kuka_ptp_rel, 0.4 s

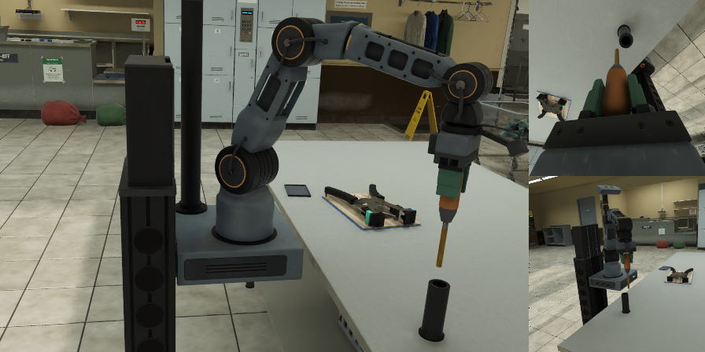R joints 47 17 87 1 76 -1, 376 -335 288, 0 0 -100, -72 -70 0, 34. Torso joints 430. Base. Camera -151 -1150 567, 20 93 -29, 98 -20 5

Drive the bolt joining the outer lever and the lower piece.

PTP_REL {A1 -10.74, A2 -5.69, A3 8.75, A4 -0.25, A5 -3.18, A6 -1.50}
GRIP(0.0)
